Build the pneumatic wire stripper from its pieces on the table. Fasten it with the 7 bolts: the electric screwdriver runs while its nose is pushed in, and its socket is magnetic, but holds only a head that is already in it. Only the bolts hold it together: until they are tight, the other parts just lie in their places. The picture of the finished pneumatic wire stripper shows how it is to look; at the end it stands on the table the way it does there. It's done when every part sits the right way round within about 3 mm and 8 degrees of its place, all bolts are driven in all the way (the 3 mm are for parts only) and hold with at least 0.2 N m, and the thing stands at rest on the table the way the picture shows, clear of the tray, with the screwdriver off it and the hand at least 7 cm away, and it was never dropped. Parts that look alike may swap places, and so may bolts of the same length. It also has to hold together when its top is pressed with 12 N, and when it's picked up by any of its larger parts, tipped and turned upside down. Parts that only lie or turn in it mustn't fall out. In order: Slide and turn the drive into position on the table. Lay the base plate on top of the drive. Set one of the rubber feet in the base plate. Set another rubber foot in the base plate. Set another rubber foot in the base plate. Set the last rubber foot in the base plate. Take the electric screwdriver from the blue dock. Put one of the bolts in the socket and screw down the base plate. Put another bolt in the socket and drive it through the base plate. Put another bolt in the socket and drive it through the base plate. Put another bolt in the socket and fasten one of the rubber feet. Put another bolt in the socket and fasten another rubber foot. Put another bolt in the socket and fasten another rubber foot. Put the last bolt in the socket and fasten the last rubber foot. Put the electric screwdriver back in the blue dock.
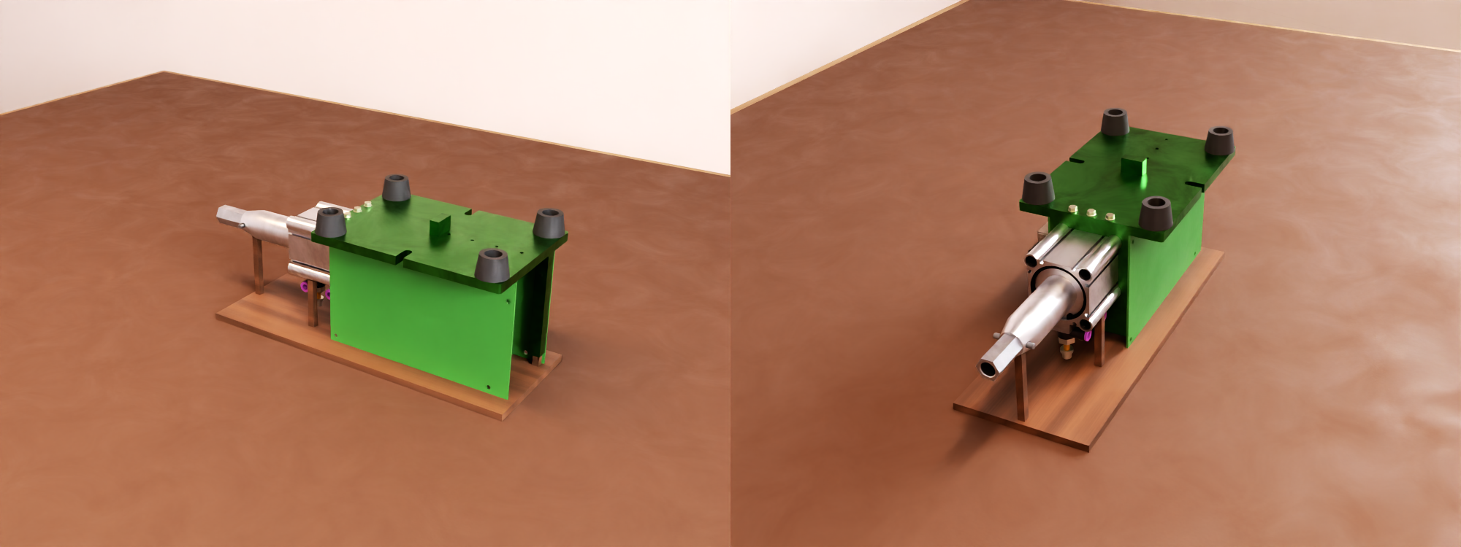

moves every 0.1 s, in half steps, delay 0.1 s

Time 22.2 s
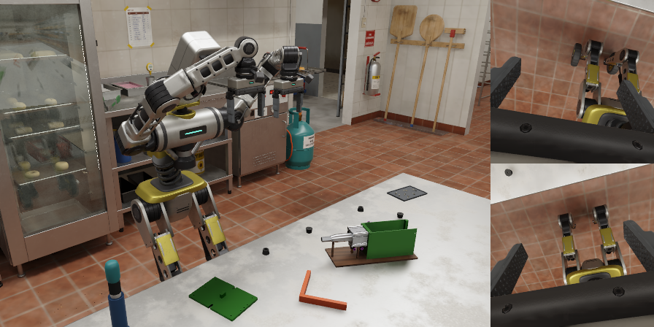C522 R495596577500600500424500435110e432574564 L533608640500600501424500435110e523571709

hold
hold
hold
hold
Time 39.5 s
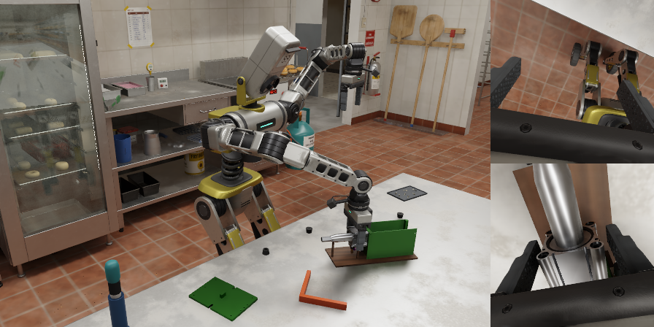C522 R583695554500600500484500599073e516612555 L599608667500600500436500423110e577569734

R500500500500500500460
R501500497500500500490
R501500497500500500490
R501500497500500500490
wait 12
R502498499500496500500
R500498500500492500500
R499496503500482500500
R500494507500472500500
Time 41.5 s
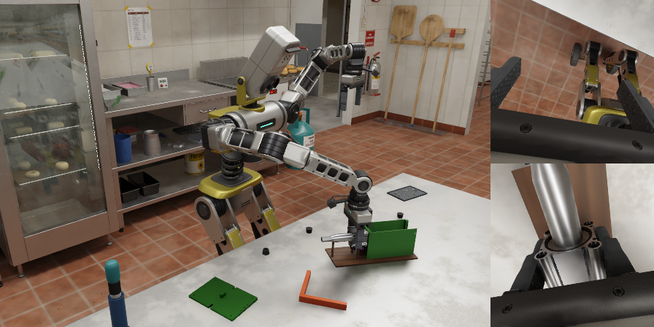C522 R583695555500600500483500599052e516612555 L599608667500600500436500423110e577569734

R499494513500464500500
R497494517500462500500
R497494517500464500500
R495494515500466500500e498490501
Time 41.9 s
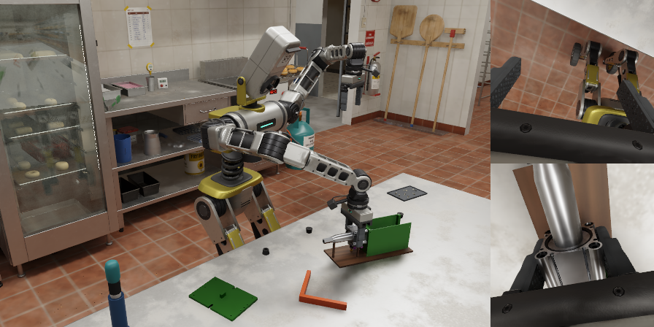C522 R583695557500600500463500593052e516612555 L599608667500600500436500423110e577569734

R495494515500466500500
R495494518500464500500
R497494517500466500500
R495494515500466500500
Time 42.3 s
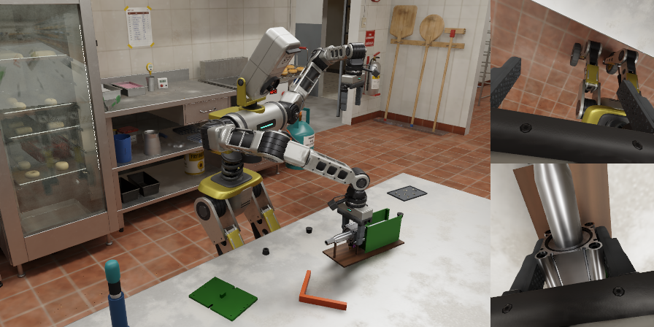C522 R582695560500600500444500583053e516611555 L599608667500600500436500423110e577570734

R495494515500464500500
R495494515500466500500
R495494515500466500500
R495494515500468500500
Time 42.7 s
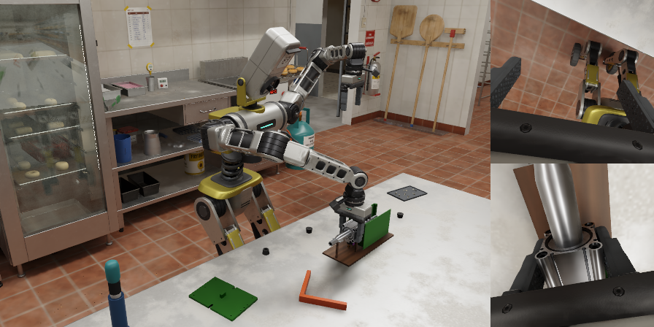C522 R581695563500600500428500569053e516611555 L599608667500600500436500423110e577570734

R494494516500466500500
R494494516500466500500
R495494515500466500500
R497494514500466500500
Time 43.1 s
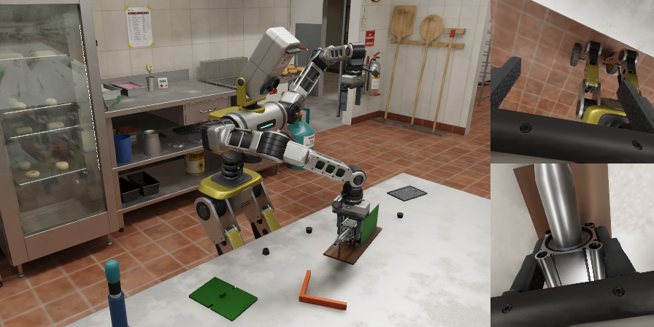C522 R581695566500600500415500553053e515611554 L599608667500600500436500423110e577570734

R496496512500466500500
R497498509500472500500
R497498507500476500500
R501498504500482500521
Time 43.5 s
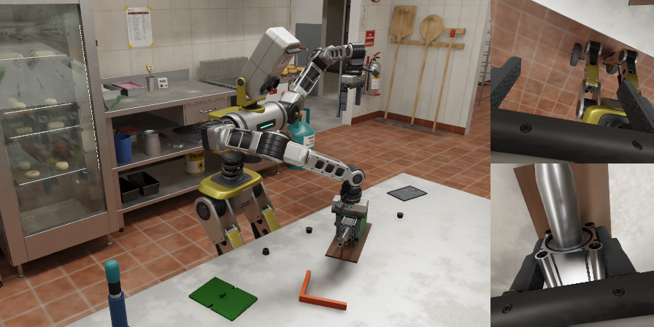C522 R580695568500600500407500537053e515611554 L599608667500600500436500423110e577570734

R499498503500488500500
hold
hold
hold
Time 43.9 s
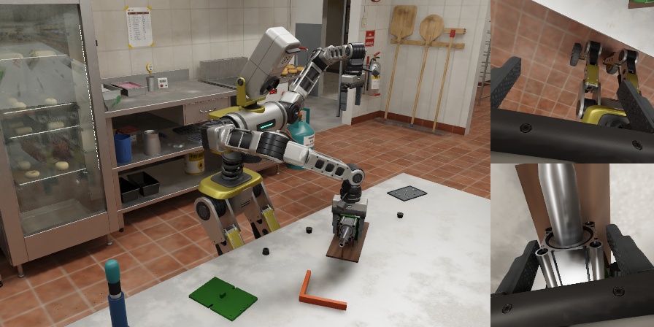C522 R580695568500600500405500531074e515611554 L599608667500600500436500423110e577570734

hold
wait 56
R500498500
R500488500
R500474500
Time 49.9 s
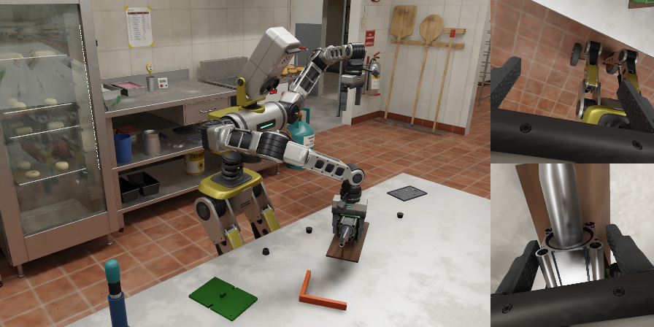C522 R580695568500600500405500531074e515611554 L599608667500600500436500423110e577570734

R500454500
R499440498500504500500e491460501
R487432492500516500500
R468434480501530502500
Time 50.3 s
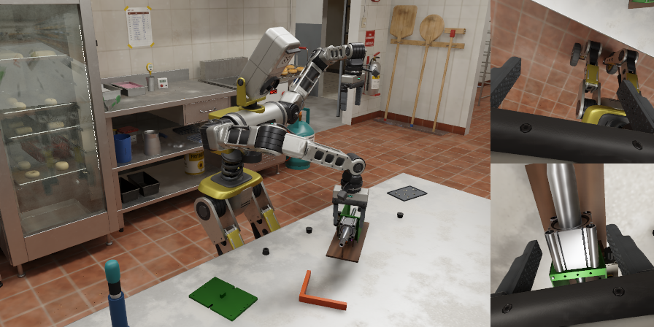C522 R580684568501600500406500533074e513606554 L599608667500600500436500423110e577570734

R446448466501550502500
R430468455500566500500
R419486446500576500500
R417496442501580502460
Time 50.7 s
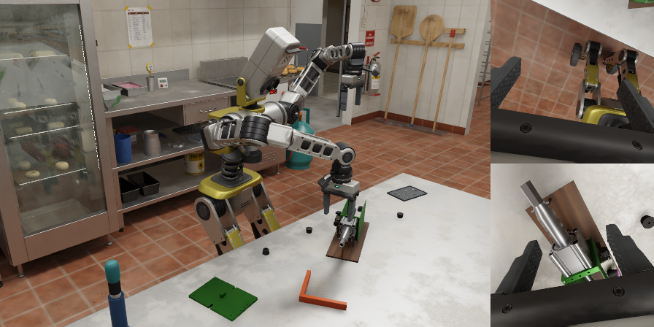C522 R567674560501600500426500567074e502597549 L599608667500600500436500423110e577570734

R414500442501582502460e416494467
R412502443501582502473e409508467
R410504439498582501500e404522470
R410506439498582501500
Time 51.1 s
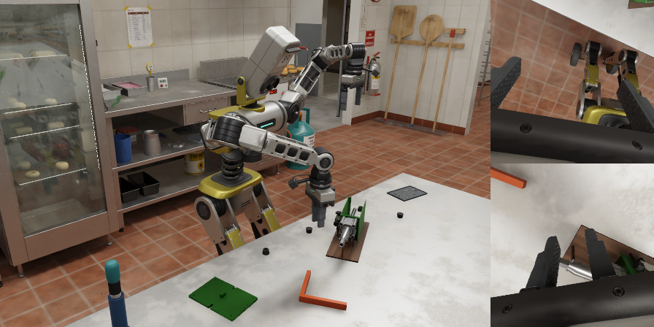C522 R549674547500600501478500598029e483595541 L599608667500600500436500423110e577569734

R411508441500582500500e404530484
R412508443501582502500
R412510443501582502500e410540497
R412510443498582501500
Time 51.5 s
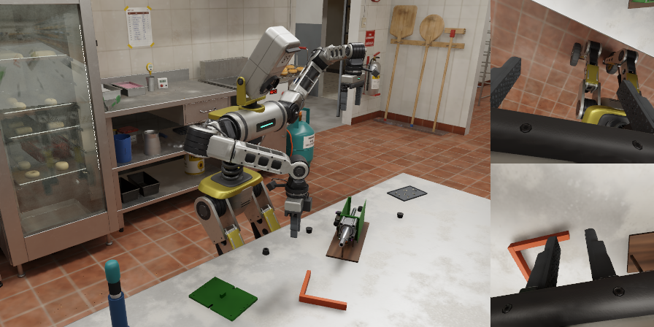C522 R529676535500600500538500592029e462601538 L599608667500600500436500423110e577569734

R411514441498582501500
R414516442500582500500e425536513
R414518442501582502500
R412518443501582502500
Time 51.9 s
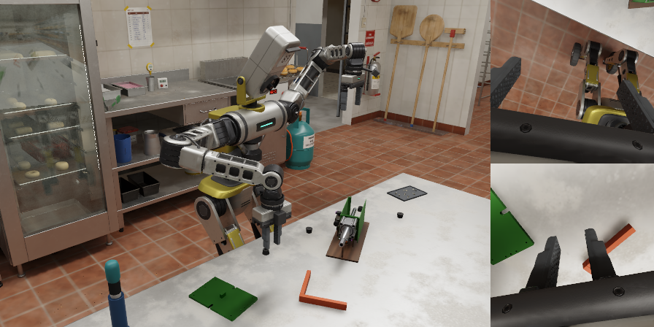C522 R511679522500600500585500553029e444610539 L599608667500600500436500423110e577569734

R414518446500580500500
R416518445498580501500
R416522445498582501500
R421526449500580500500
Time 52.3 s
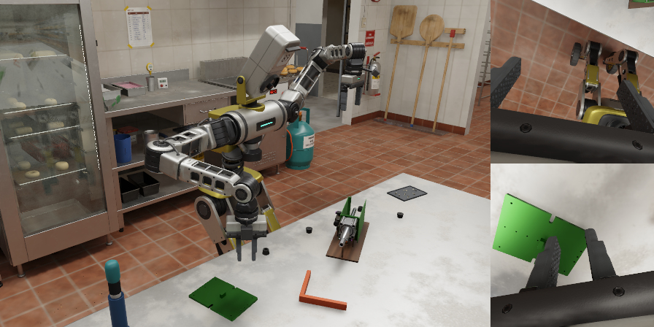C522 R492683510500600500600500495029e431615544 L599608667500600500436500423110e577569735

R431528457500574500500
R445528464500564500500
R463522476498546501500
R481514489499528503500
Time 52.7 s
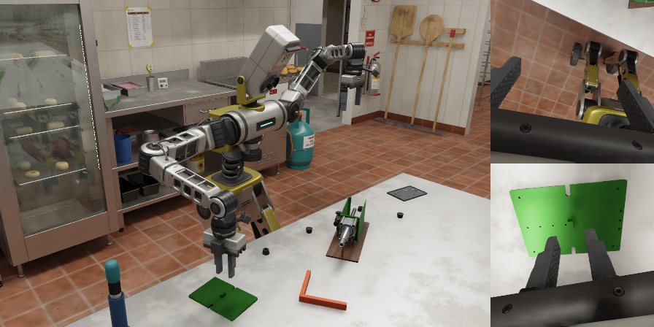C522 R478689502500600500584500446029e425618548 L599608667500600500436500423110e577569735

R492506495501514502500
R499502498500504500500
hold
hold
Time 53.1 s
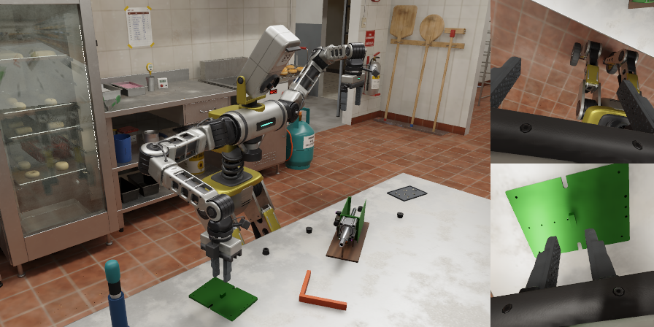C522 R477690501499600500579501439029e425618548 L599608667500600500436500423110e577569735

hold
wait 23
R500500500500500500496
R500508500
R501518502
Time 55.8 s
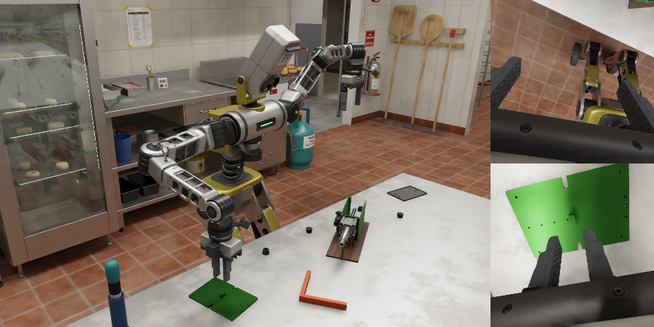C522 R477690501500600500579500439025e425618548 L599608667500600500436500423110e577569735

R503532501
R502544499
R502546499
R503542501
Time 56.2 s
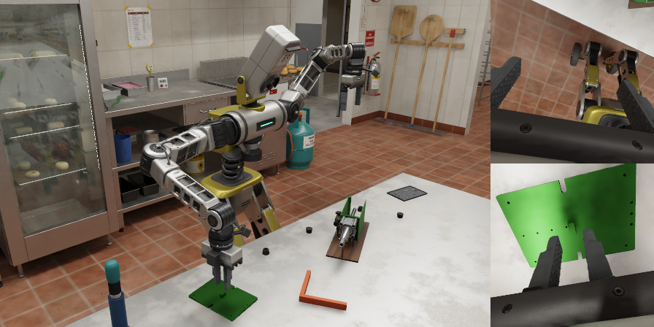C522 R477698501499600500579501439025e427618547 L599608667500600500436500423110e577569735

R501534502
R500526500
R499518498
R499512498
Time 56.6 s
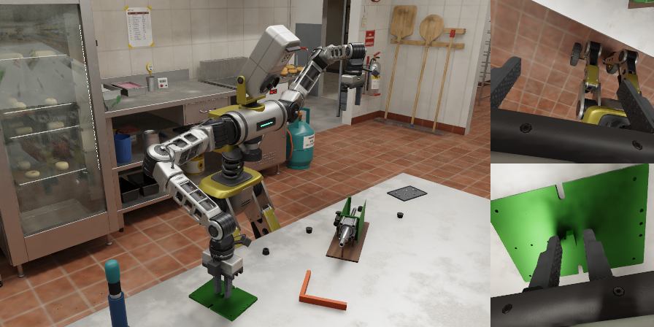C522 R477705501499600500579501439025e430619545 L599608667500600500436500423110e577569735

R500506500
hold
hold
R500500500500500500474
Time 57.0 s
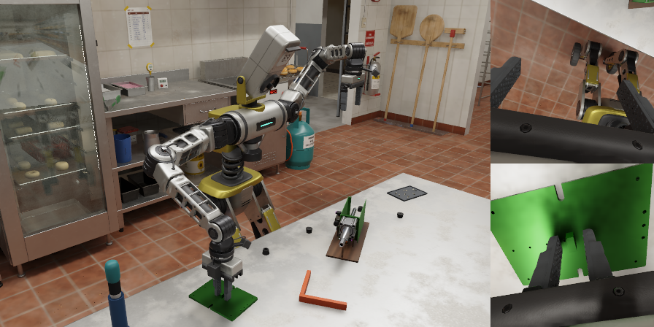C522 R477706501499600500579500439025e430619545 L599608667500600500436500423110e577569735

hold
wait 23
R502498499
R500494500
R501484502500498500500
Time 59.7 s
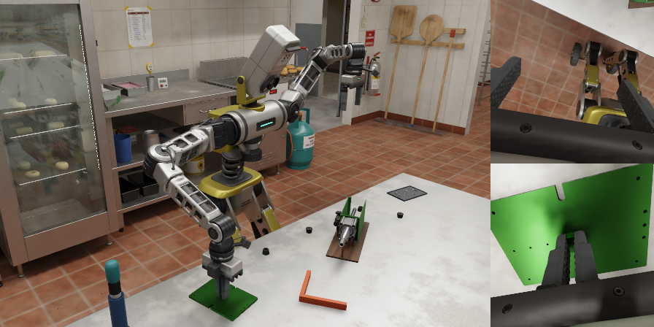C522 R477706501499600500579500439007e430619545 L599608667500600500436500423110e577569735

R504470507500492500500
R512456511500482500500
R525450524500464500500
R541450538500448500500
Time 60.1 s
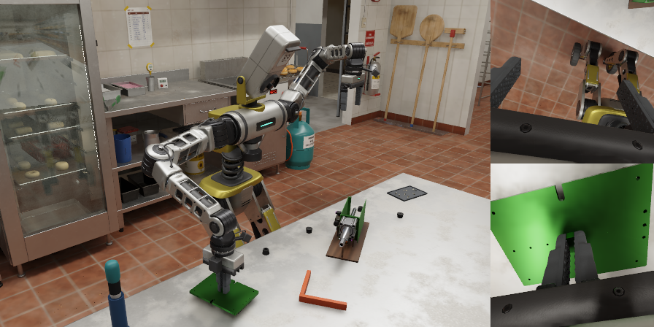C522 R478700502499600500583501444007e428619546 L599608667500600500436500423110e577569735

R553456549500432500500
R564464554500422500500
R567470559500418500500
R571474561502418499500e531484485
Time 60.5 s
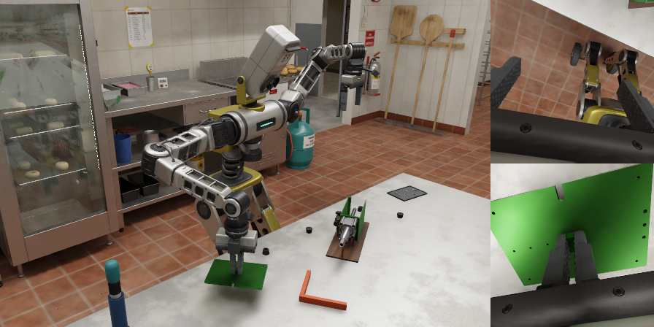C522 R489691511499600499599501489007e429618546 L599608667500600500436500423110e577569735

R569478562502418499500
R569478562500418500500
R570478564500418500500
R572474563502418499500e556480480
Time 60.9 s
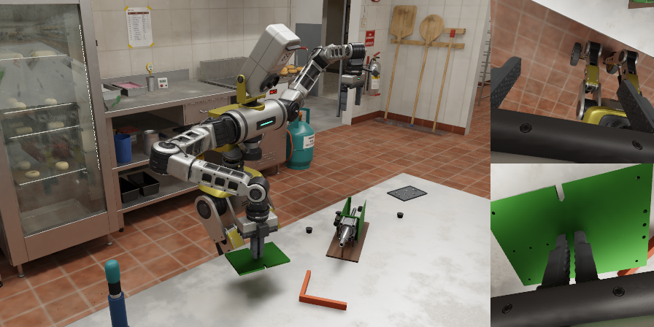C522 R504687525499600500587501549007e436615542 L599608667500600500436500423110e577568735

R569476562502418499500
R569480562500418500500
R568482563500418500500e571480487
R568480563500418500500
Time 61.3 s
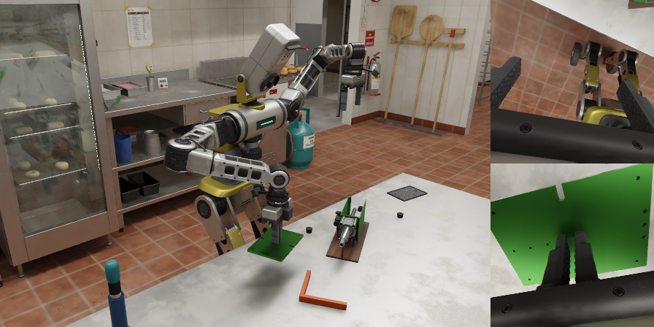C522 R519682538500600500542500591007e449611538 L599608667500600500436500423110e578568735

R568480560500418500500
R570482564502418499500
R572484563502418499500
R572482563500418500500e585484509
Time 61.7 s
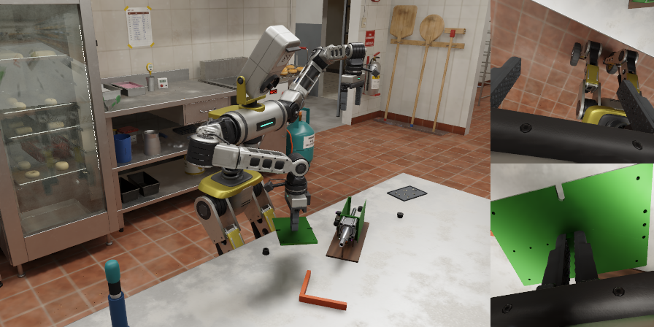C522 R534679551500600500482500598007e466608536 L599608667500600500436500423110e577569735

R570484564500418500500
R572484563500418500500
R572486563502418499500
R572488563502416499500e582496527
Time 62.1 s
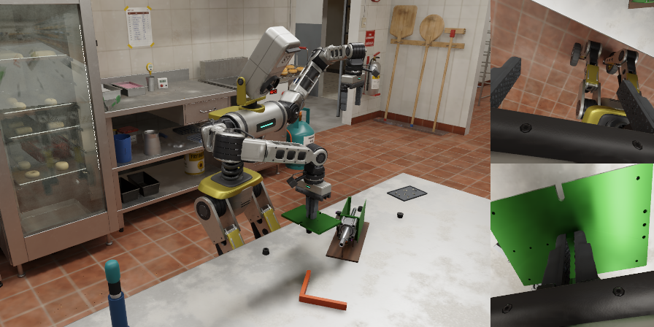C522 R550676565499600500428499569007e485606539 L599608667500600500436500423110e577569734

R572490563501416497500
R570490564499418498500
R570490564500418500500
R570488564500418500500
